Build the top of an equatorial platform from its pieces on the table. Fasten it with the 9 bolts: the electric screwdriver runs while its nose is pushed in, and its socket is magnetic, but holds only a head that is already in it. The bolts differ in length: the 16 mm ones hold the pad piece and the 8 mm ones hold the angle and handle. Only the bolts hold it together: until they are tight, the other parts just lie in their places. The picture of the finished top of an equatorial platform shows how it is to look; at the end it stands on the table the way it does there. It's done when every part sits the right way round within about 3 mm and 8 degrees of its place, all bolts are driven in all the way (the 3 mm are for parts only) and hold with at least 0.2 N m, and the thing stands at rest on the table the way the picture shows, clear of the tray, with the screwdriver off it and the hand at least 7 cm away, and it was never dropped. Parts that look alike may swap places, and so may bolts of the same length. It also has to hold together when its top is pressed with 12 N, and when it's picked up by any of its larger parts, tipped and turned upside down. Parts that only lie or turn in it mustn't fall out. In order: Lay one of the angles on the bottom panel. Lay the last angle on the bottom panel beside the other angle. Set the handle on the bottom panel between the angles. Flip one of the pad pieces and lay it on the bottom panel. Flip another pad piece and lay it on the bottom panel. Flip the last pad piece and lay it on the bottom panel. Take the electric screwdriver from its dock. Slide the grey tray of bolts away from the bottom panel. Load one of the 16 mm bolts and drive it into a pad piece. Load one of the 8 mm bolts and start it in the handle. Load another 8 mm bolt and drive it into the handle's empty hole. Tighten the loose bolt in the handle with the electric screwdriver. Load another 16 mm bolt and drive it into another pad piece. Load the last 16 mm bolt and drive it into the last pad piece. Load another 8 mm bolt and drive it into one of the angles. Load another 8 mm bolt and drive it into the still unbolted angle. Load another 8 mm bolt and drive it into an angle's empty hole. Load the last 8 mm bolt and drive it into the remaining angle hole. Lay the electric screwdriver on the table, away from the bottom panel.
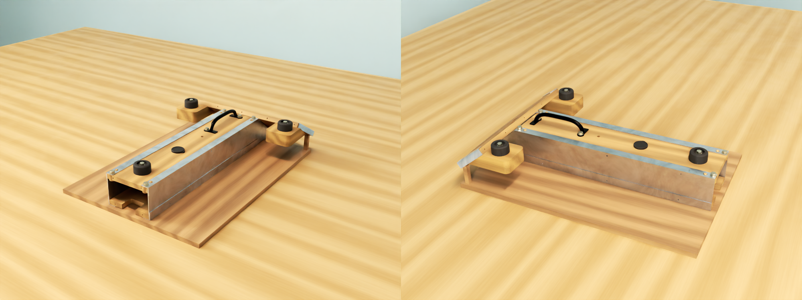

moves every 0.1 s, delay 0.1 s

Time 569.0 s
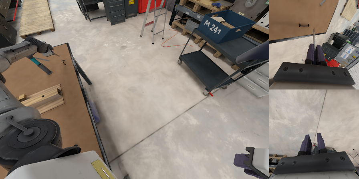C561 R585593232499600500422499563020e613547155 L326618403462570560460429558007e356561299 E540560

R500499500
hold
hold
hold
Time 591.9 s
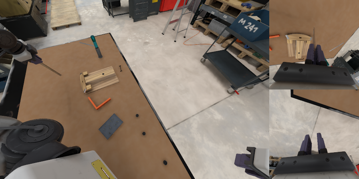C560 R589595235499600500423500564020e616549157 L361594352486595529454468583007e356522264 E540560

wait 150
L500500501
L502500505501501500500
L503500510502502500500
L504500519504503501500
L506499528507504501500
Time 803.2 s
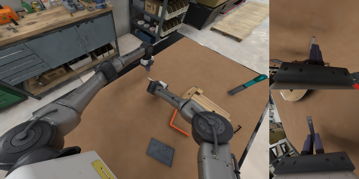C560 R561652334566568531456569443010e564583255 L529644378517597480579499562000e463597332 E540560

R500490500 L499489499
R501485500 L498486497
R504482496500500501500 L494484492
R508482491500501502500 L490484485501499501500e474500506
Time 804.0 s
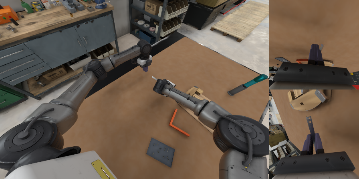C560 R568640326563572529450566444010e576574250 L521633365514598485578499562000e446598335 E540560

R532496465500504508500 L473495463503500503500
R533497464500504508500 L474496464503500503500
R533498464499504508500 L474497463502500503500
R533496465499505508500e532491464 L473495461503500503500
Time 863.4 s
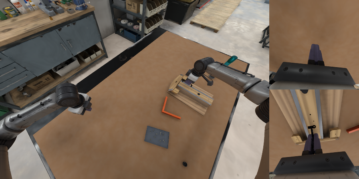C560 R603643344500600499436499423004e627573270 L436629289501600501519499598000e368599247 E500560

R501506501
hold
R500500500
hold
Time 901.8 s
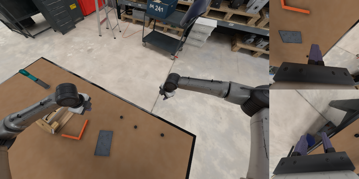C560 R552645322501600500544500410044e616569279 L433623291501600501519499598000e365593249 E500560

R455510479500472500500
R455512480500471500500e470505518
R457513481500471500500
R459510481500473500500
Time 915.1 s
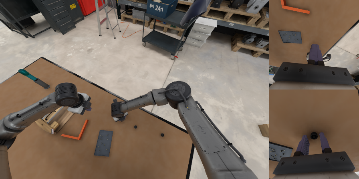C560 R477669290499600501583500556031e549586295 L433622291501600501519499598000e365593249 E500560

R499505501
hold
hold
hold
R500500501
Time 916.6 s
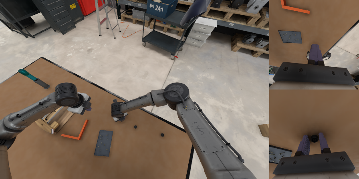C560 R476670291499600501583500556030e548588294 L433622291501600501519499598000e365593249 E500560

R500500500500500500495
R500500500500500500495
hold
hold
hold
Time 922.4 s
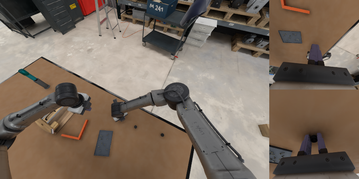C560 R476670291499600501583500556021e548588294 L433622291501600501519499598000e365593249 E500560

R501492501 L511495499500499491500
R501487501 L518492498500498485500
R500482501500500501500 L525488497499497479500
R499478500 L531483496499497473500
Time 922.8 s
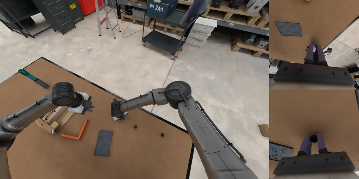C560 R476666291499600501583500556021e549586295 L439620290519598501516496599014e365593248 E500560

R500475499500501503500 L534480496499497469500
R503472499500503507500 L536478496498497468500
R507469498499505513500 L537477495497496468500
R511465498498506519500e546488501 L538477494497497467500
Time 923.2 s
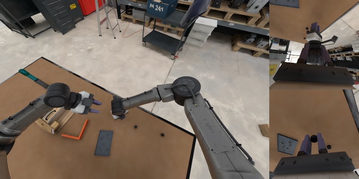C560 R477654290491600501584507553021e554580297 L454611288560580500509493599032e364596244 E500560

R513464497497508523500 L537476493497497467500
R515462495497509527500 L536475494497497467500
R515462494496509528500 L535476495497498468500
R515460494494509529500 L535477495496499469500
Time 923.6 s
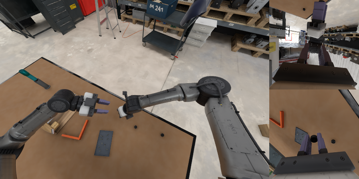C560 R483639289456590501582540542021e578577295 L470601285591542501501495600032e366606240 E500560

R515458496493509530500 L532480496497499473500
R517455496492508531500 L530485497498499478500
R518454496491507532500 L527489497498500484500
R518454496491506531500 L522493498498500490500
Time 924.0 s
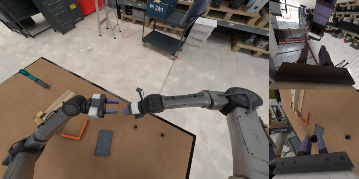C560 R491620286421561500559576526021e604582285 L484593284600506501499499600032e377621240 E500560

R516456495490504529500 L515496499
R514458495490503528500 L509498499500500499500
R512462497491503526500 L505499499
R512468497492503523500
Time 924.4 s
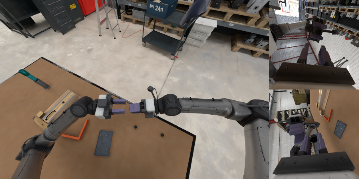C560 R498601284403523499523597510021e621585272 L490592283600500501499501600032e383626242 E500560

R510477497494502518500
R506486498496501511500
R503493500498500506500
R501497501
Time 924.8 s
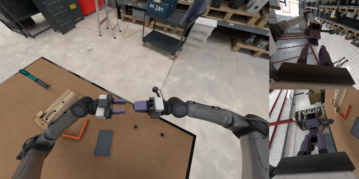C560 R502592283400501501501600502021e625599262 L491591283600500501499501600032e384626243 E500560

hold
hold
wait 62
L503500500
L507500500
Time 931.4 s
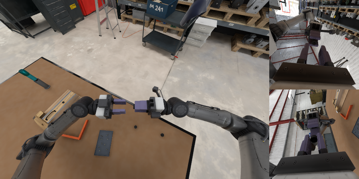C560 R502592283400500501500600502021e625602261 L491591283600500501499500600032e384626243 E500560

L513500500500500499500
L517501500501500499500
L516500500
L513500500e507500511
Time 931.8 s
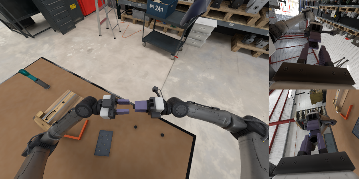C560 R502592283400500501500600502021e625602261 L496592283600499501499500600032e388628246 E500560

L509500500
L505500501
L503501500
hold
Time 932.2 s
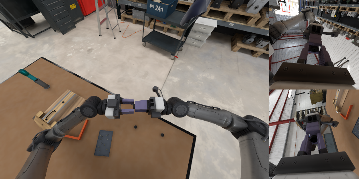C560 R502591283400500501500600502021e625601261 L500591283600499501499500600032e390628249 E500560

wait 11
L500500500500500500495
hold
L500500500500500500495
hold
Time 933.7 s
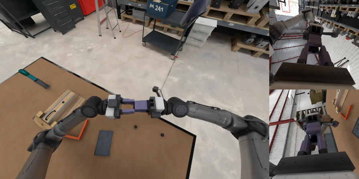C560 R502591283400500501500600502021e625601261 L500591283600499501499500600032e390628249 E500560

L500500500500500500495
hold
L500500500500500500495
hold
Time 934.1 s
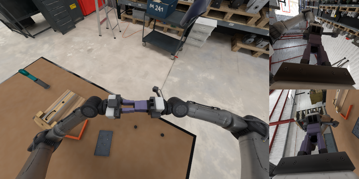C560 R502591283400500501500600502021e625601261 L500591283600499501499500600022e390628249 E500560

hold
hold
L500500500500500500495
hold
L500500500500500500504
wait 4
R500500500500500500514
R500500500500500500511
hold
hold
hold
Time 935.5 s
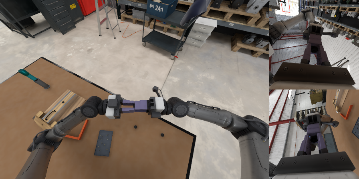C560 R502591283400500501500600502027e625601261 L500591283600499501499500600021e390628249 E500560

hold
hold
R503500500
R507500499
R513499499
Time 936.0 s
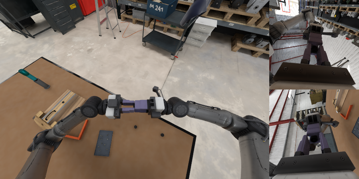C560 R502591284400500501500600502032e625601260 L500591283600499501499500600021e390628249 E500560

R519499499
R521500499e513504479
R520501499
R515500500
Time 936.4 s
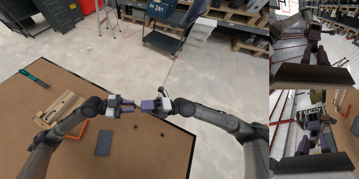C560 R510591283400500501500600502032e630603253 L500591283600499501499500600021e390628249 E500560

R509500500
hold
hold
hold
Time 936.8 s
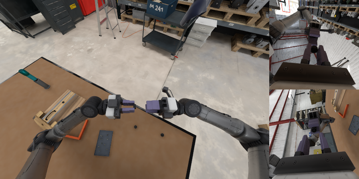C560 R514591283400500501500600502032e632604249 L500592283600499501499500600021e390628249 E500560

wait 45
R500500500500500500512
R499502499499499500500 L497501500499500501500
R496505497498498498500 L493502500498500502500
R491509493496495496500 L486505501498500503500
R488514490494493494500e495493515 L480508502497500505500
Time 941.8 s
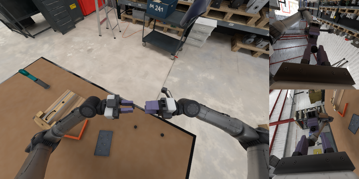C560 R513593282400502498502600500044e632604249 L498592283600501501499501600021e389627248 E500560

R484522486491491490500 L471512502495499508500
R479529481489489485500 L462515502493499510500
R477533478488488482500 L458516502492499511500
R480534479488489481500 L459516503492499511500
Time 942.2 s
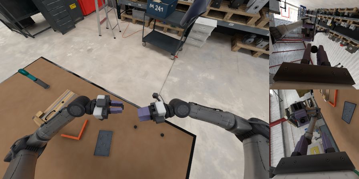C560 R505603275403518482521597487044e627601258 L484597284599514502497510599021e378621242 E500560

R485536480489490478500 L460515503492499511500
R487538480491491474500e474481533 L459516503492498512500
R488539482492494473500 L455517503493497513500
R490537484494496473500 L452517503493497513500
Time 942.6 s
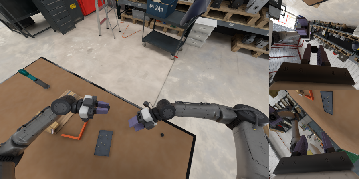C560 R498619266419546464555580478044e617596271 L466605285595531502491521597021e365610232 E500560

R495537487497499472500e468480530 L454517503492497512500
R500536492500501470500 L458517505493497511500
R503534497503504470500 L458517504493497511500
R503531501505506472500 L456517502493496512500e486467485
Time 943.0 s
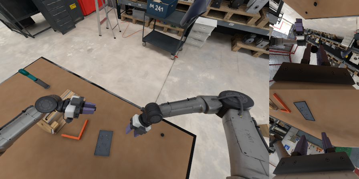C560 R496635261445574462584549476044e603588284 L446612287588548501483529594021e357597223 E500560

R504530505508508472500 L455517502493495512500
R506529509511509473500 L457515503494495512500
R508526513513510476500 L457515503494495512500
R508522514513511479500 L454515503494495512500
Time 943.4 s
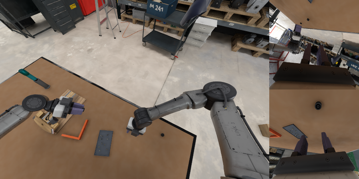C560 R498648264476595479593516468044e587582292 L426619288578563502470534589021e352584217 E500560

R507519512513509484500 L453515503494495512500
R506520511511507488500 L453515503494494513500
R505518508508506491500 L454516503495494512500
R504515504505504495500 L455517501495494512500
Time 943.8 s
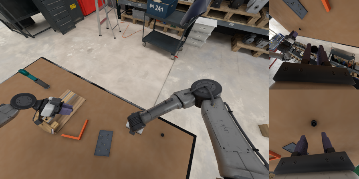C560 R501657269497600498591502458044e576582295 L406625289565576502456535583021e350575214 E500560

R501511501502501498500 L455518501495493512500
R500508500 L454517501495493512500
R500504499 L455516502496493512500
L457516503497493512500
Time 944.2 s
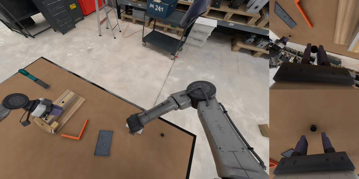C560 R502661270500600501590500456044e573585295 L385633290551586501442533575021e349572212 E500560

L458517503497493512500
R500500500 L456516504497493512500
L454516505497492513500
L453517505497492513500
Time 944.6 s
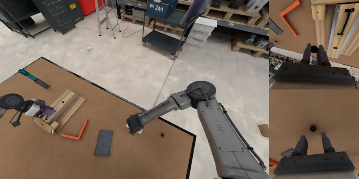C560 R502661269500600501590501456044e573585295 L366640291534594501430525567021e349573213 E500560

L454516505498492512500
L456515504499492512500
L456513504499493512500
L455512504499493512500
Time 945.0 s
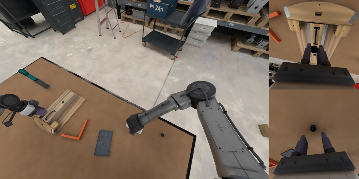C560 R502661269500600501590501456044e573585295 L346646292517599501418513556021e350578215 E500560

L461510503499493511500
L469508502500494509500
L479507502500496506500
L485506502500498504500
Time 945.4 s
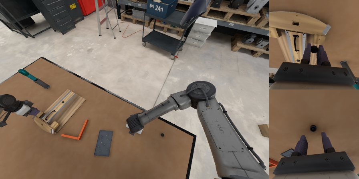C560 R502661269500600501590501456044e573585295 L330650293502600501412502548021e352583218 E500560

L492504501500499503500
hold
L499500500
hold
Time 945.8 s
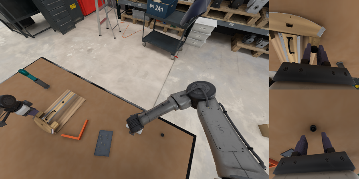C560 R502661269500600501590501456044e573585295 L327652294499600501412499547021e352585219 E500560

hold
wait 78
L500501500
L500504499
L499509499
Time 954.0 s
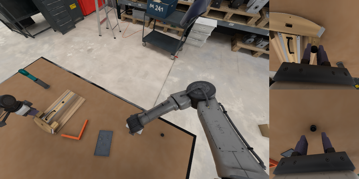C560 R502661269500600501590501456044e573585295 L327652294499600501412499547021e352585219 E500560

L498513498
L499514498
L499512498
L500508498
